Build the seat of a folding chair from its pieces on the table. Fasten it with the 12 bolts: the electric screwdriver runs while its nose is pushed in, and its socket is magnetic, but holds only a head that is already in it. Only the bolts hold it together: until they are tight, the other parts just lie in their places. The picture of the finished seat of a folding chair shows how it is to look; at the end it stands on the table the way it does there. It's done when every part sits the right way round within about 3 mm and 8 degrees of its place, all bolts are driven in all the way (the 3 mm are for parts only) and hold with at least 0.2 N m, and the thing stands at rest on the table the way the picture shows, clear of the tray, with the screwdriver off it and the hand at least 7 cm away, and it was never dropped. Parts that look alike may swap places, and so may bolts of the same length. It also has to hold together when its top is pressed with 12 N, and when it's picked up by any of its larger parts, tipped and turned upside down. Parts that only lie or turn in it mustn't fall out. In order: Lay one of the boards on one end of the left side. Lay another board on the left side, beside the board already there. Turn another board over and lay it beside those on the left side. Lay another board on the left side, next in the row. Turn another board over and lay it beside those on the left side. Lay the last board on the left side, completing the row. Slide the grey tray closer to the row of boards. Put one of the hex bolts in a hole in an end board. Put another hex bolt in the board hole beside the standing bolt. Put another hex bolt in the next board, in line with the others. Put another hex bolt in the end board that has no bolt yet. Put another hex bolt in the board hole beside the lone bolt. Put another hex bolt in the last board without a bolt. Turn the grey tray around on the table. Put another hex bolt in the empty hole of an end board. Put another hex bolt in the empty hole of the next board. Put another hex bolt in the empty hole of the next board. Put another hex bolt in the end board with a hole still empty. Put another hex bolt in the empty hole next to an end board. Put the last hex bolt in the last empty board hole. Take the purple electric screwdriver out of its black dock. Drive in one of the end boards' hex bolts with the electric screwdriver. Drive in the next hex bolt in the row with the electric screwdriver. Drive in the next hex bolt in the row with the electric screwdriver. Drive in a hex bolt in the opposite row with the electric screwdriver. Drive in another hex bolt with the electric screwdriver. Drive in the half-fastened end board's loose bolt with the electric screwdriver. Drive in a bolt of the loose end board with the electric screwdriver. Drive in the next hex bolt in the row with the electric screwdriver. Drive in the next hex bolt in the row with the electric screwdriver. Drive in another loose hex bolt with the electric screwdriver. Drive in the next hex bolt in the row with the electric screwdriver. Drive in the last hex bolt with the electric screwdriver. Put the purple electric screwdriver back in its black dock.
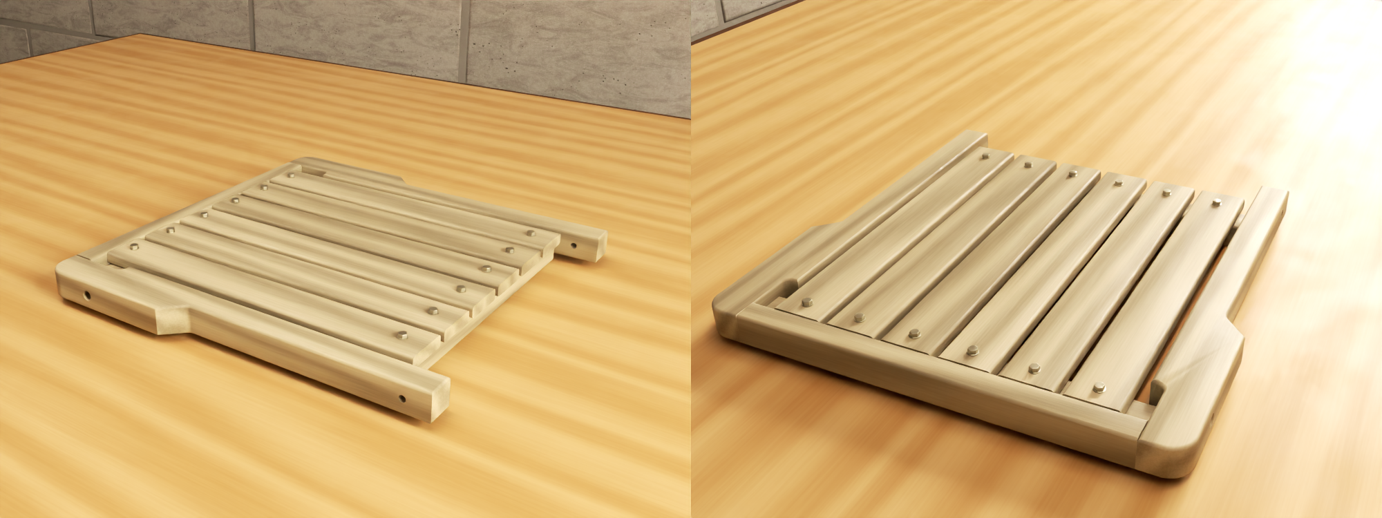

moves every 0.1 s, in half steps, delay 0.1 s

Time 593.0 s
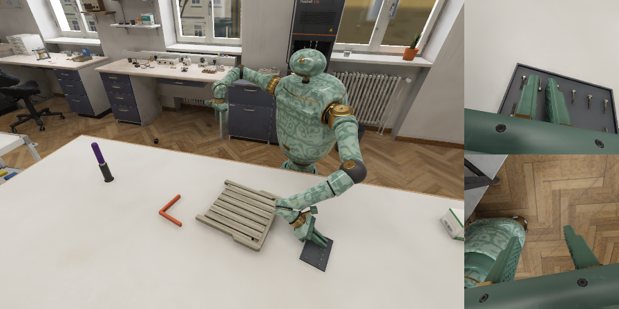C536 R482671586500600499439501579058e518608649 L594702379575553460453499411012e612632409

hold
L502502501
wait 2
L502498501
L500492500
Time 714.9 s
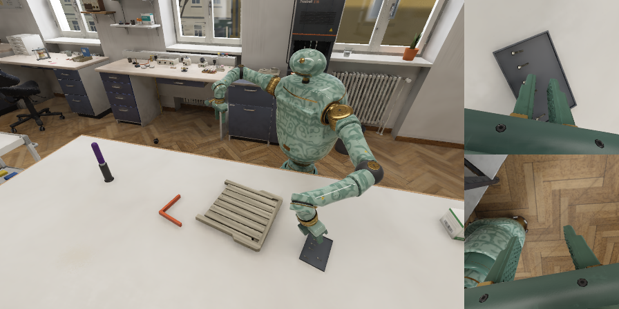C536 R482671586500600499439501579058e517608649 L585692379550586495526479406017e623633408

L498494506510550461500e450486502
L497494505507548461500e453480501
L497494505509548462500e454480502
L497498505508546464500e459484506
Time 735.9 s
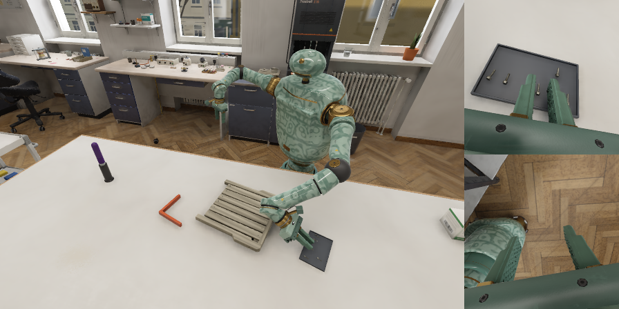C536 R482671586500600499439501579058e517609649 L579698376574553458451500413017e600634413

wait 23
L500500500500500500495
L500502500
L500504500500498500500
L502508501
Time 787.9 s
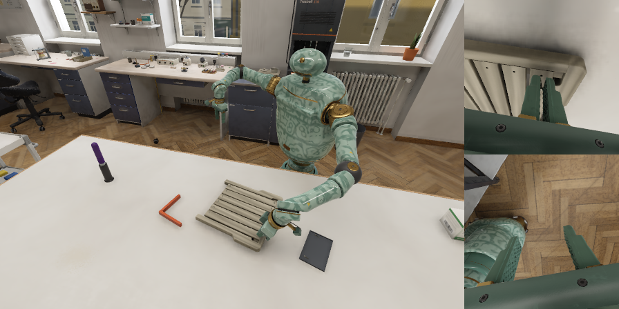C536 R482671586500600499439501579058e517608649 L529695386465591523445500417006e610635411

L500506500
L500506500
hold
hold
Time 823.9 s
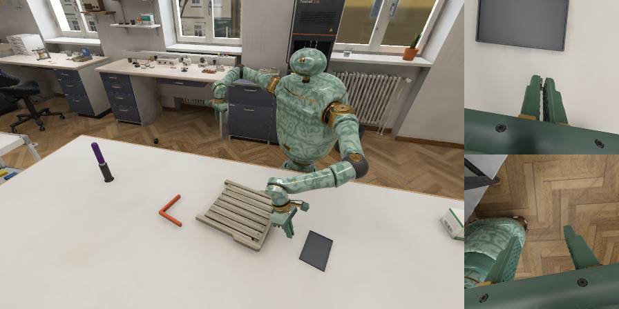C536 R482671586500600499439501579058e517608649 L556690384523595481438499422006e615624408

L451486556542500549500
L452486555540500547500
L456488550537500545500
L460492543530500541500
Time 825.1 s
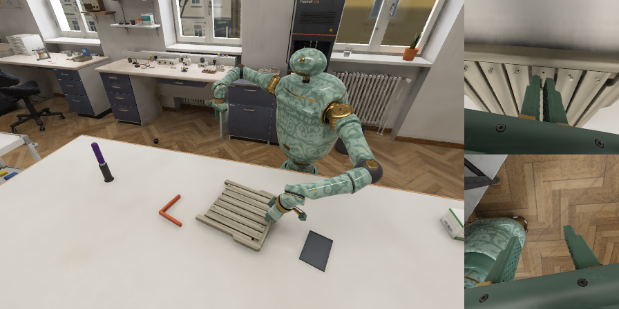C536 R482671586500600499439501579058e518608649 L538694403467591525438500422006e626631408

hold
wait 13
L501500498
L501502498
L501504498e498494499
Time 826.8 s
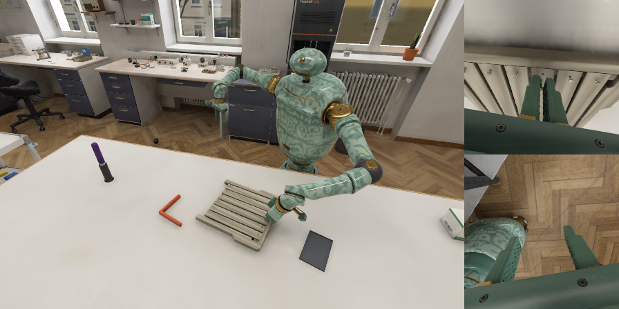C536 R482671586500600499439501579058e517608649 L538694403467591525438500422006e625631408

L501506498
L501506498
L502508501
L500508503
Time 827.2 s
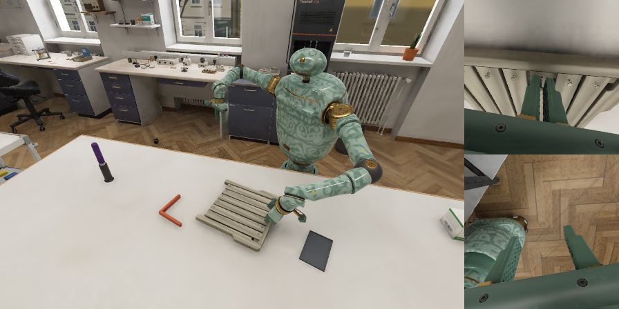C536 R482671586500600499439501579058e517608649 L539695403467591525438500422006e625631408

L499508502
L500508500
hold
hold
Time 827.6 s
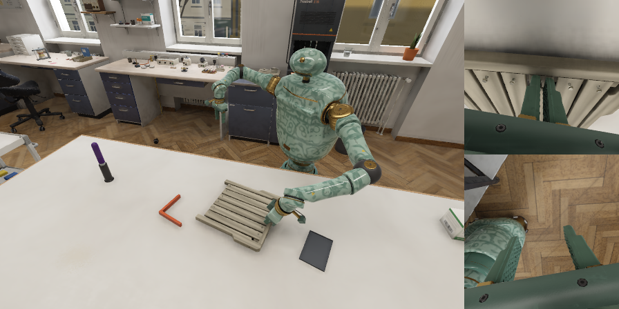C536 R482671586500600499439501579058e517608649 L538697403467591525438500422006e625631408

hold
hold
hold
hold
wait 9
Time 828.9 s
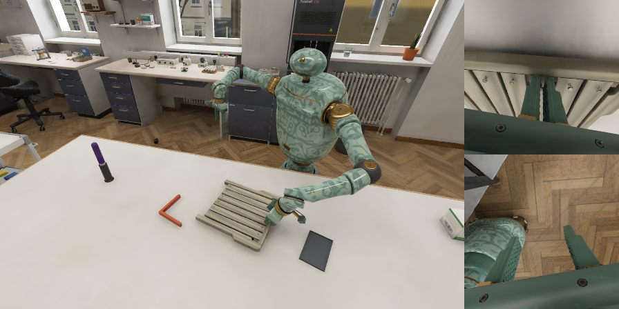C536 R482671586500600499439501579058e517608649 L538697403467591525438500422006e625631408

hold
hold
hold
hold
hold
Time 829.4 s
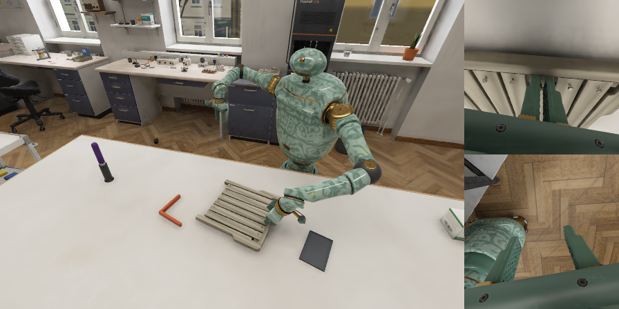C536 R482671586500600499439501579058e517608649 L538697403467591525438500422006e625631408

hold
hold
hold
hold
hold
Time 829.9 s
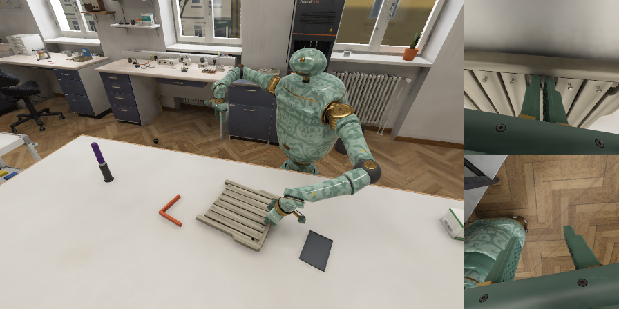C536 R482671586500600499439501579058e517608649 L538697403467591525438500422006e625631408

hold
hold
hold
hold
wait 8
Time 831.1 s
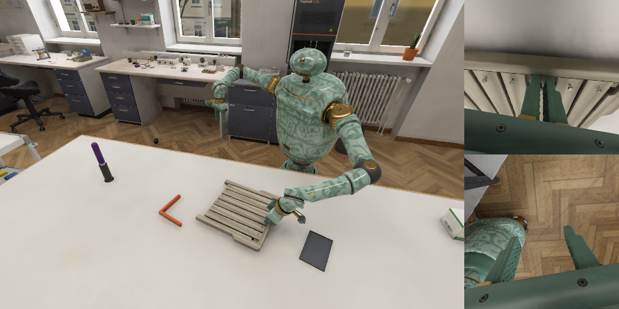C536 R482671586500600499439501579058e517608649 L538697403467591525438500422006e625631408

hold
hold
hold
hold
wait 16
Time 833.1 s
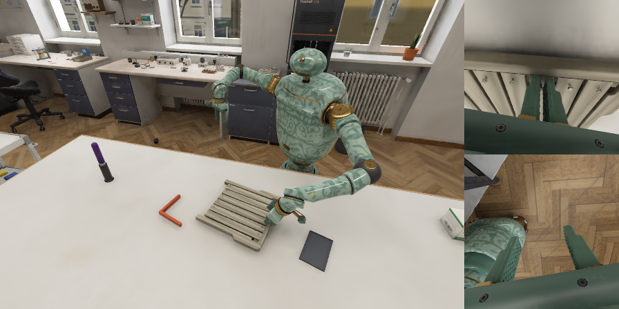C536 R482671586500600499439501579058e517608649 L538697403467591525438500422006e625631408

hold
hold
hold
hold
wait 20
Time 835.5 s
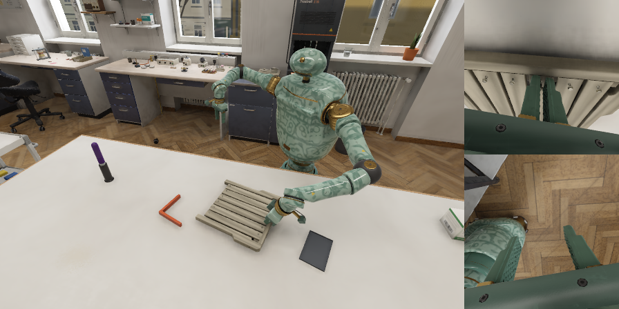C536 R482671586500600499439501579058e517608649 L538697403467591525438500422006e625631408

hold
hold
hold
hold
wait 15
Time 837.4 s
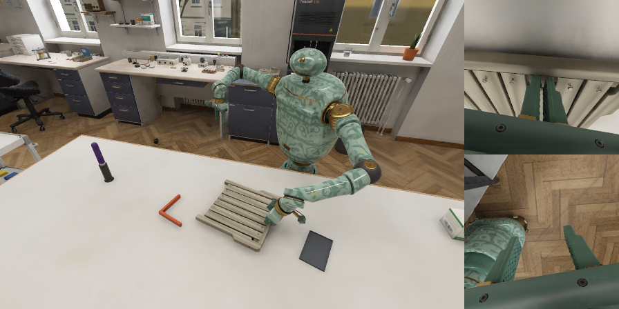C536 R482671586500600499439501579058e517608649 L538697403467591525438500422006e625631408

hold
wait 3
R500500500500500500505 L500498500500500500514
R494496501 L500498500500500500509
R489488502500502500500
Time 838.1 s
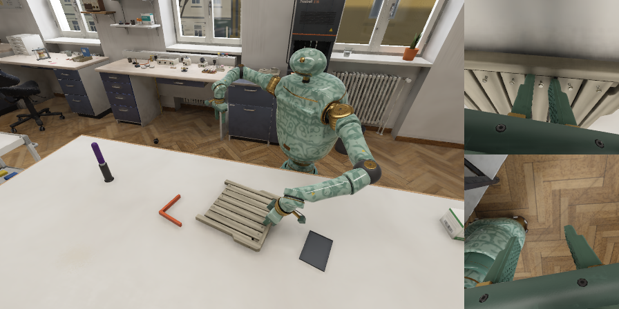C536 R481671586500600499439501579063e517608649 L538697403467591525438500422016e625631408

R476478503500502500497e493500493 L502496501
R462468503500504500500 L502488501
R443456502500506500500 L500476500
R426442502500506500500 L503464500
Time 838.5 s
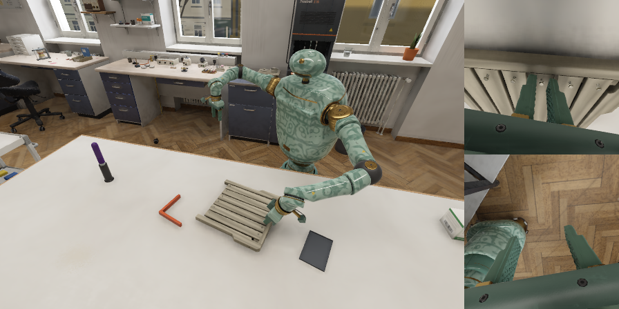C536 R471663587500600499442501581060e515606646 L538693403467591525438499422015e625631407

R419438504502508501500 L513456502500500497500
R415436507502508501500 L523448506496500495500
R415436507502508501500 L538450512492500490500
R415436507500508500500 L553454518490500486500
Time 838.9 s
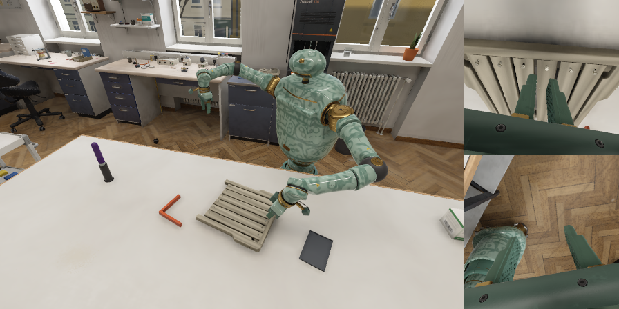C536 R455651588501600499446501584060e508598636 L543684404471593522438499421015e630626407

R416438505500508503500 L568462521487500481500
R420440503500508503500 L581468524484500477500e544466504
R430448502502508501500 L585470525483500476500
R440456502502506501500 L584468522483502476500
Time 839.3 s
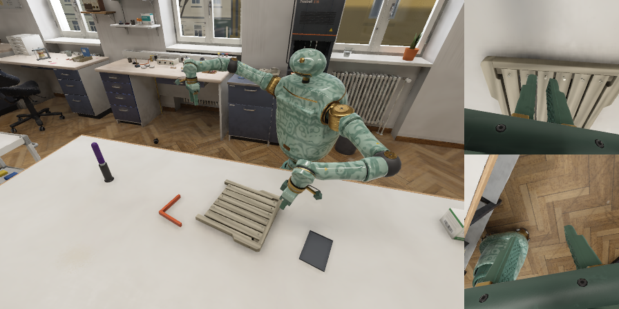C536 R438638588501600499451501587060e502590621 L559676409485598511438499421015e640619407

R454472502502504501500 L576474521486502478500
R469482503 L560476515488500482500
R485492504500502503500 L545482512490500486500
R496496502 L532488510494500491500
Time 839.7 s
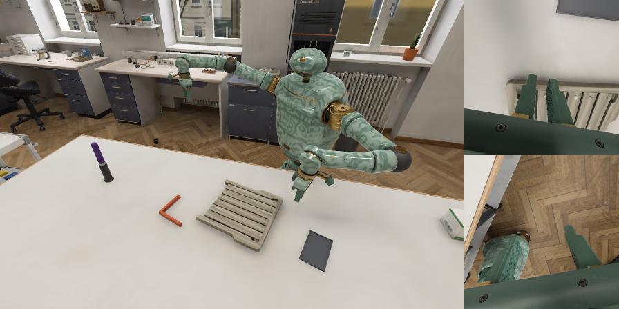C536 R431633589500600499453501588060e499588611 L572671412497600501438499421015e646616408

L517496507497500493500
hold
L502500501
hold
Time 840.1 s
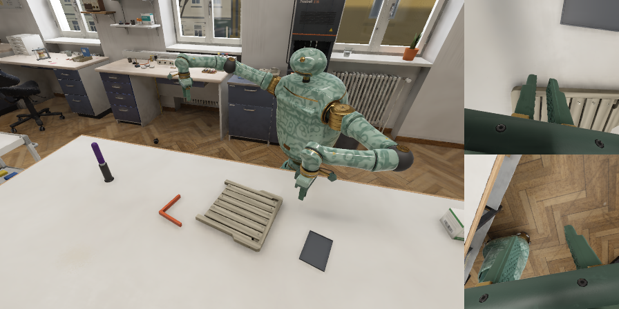C536 R431633589500600499453501588060e499588612 L574671413500600500438500421015e646616409

hold
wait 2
B501498502
B503493506
B505487512
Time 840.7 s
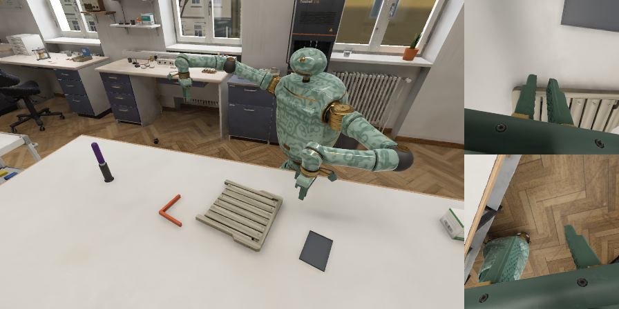C536 R430633588499600499452500588060e497588612 L574671413500600500439500421015e646616410

B508480518
B512473524
B515467530
B517461536
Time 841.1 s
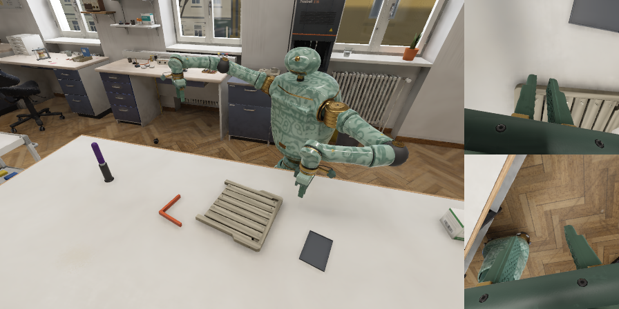C536 R418633582499600499446500584060e484588610 L574671418500600500444500417015e647616419

B520456541
B522451545
B524447548
B526444551
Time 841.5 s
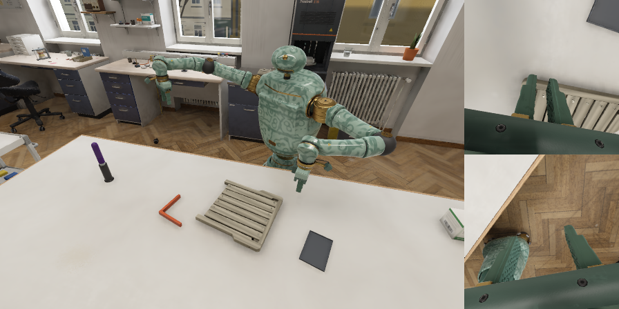C536 R394633567500600499434501575060e458588605 L573671428500600500458500409015e645616437

B528442554
B529440556
B529438557
B529438557
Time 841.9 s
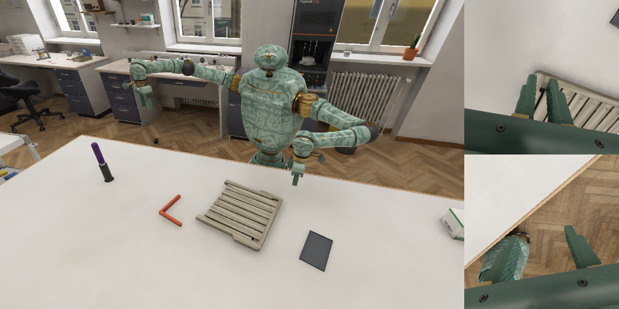C536 R373633548500600499424501565060e428588594 L571671437500600500471500404015e640616459

B529438557
B528439556
B527442554
B526444552
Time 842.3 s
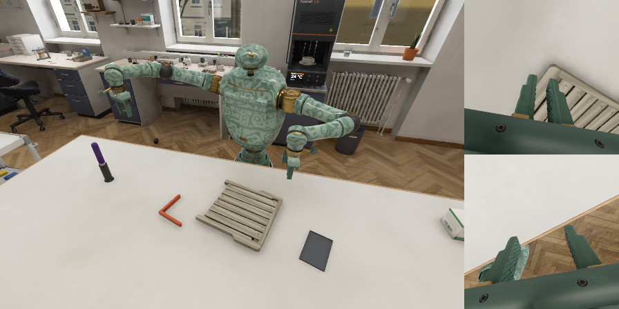C536 R351633520500600499413501550060e399588578 L566671448500600500490500401015e631616481

B525447549
B523451545
B520456540
B517461536
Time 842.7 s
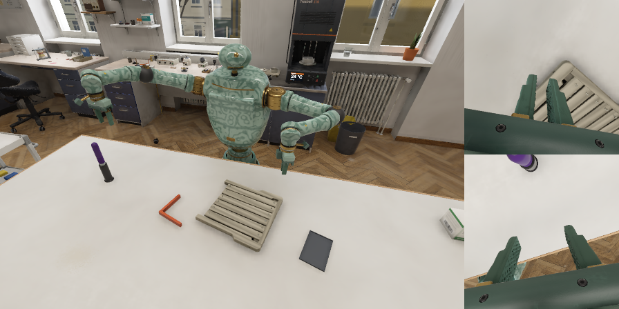C536 R339634501500600499408501539060e378588561 L561671455500600500501500400015e621616497

B515466531
B512472525
B509479519
B506486513
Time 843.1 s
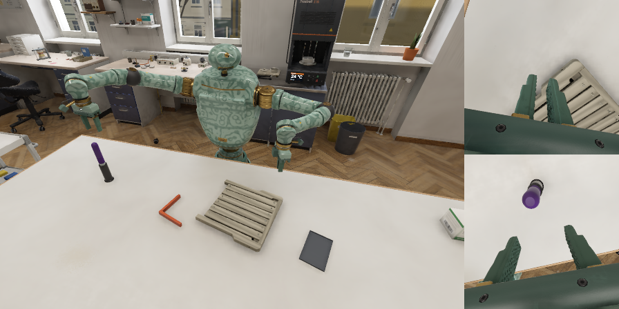C536 R333634487500600499405501532060e367588551 L558671459500600500509500400015e614616505

B503493507
hold
hold
hold
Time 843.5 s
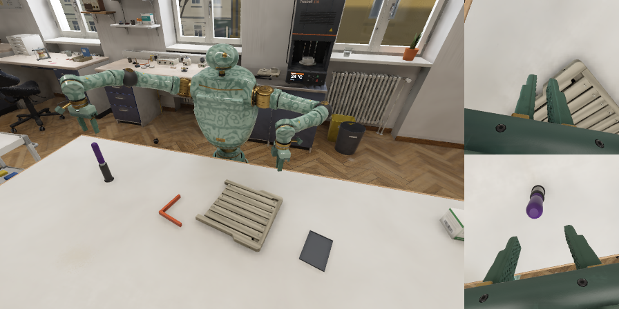C536 R333633485500600499405501530060e366588549 L558671459500600500510500401015e613616506

hold
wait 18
R500500500
R501506496
R501516491
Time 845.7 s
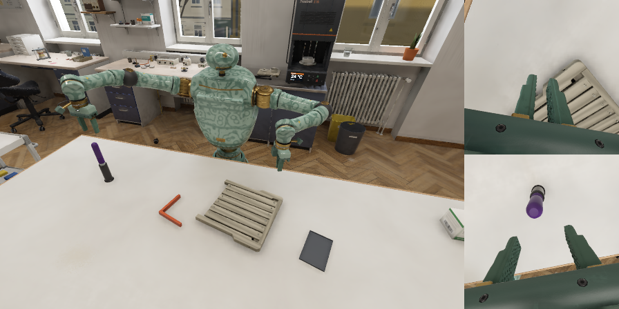C536 R333634485500600499405501531060e366589548 L558671459500600500510500401015e613616506

R502528487
R503540485
R503552482
R500564483
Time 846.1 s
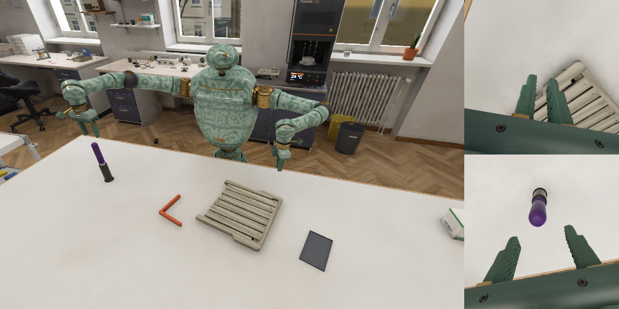C536 R333641482500600499405501531060e366593546 L558671459500600500510500401015e613616506

R498570486
R497568491
R498560496
R499550502
